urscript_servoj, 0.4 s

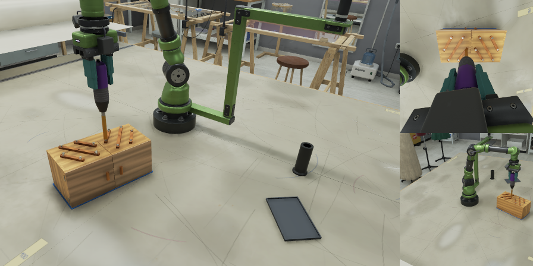R joints 42 12 55 88 -41 102 -103, 380 33 1058, 1 2 -100, 100 -9 1, 37. Camera 879 607 1348, -75 -42 -51, -52 85 6
servoj([0.7404, 0.2097, 0.9661, 1.5384, -0.7116, 1.7741, -1.7997])
rq_move(155)

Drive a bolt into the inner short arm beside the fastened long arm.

servoj([0.7352, 0.2200, 0.9637, 1.5325, -0.7201, 1.7789, -1.7992])
rq_move(182)
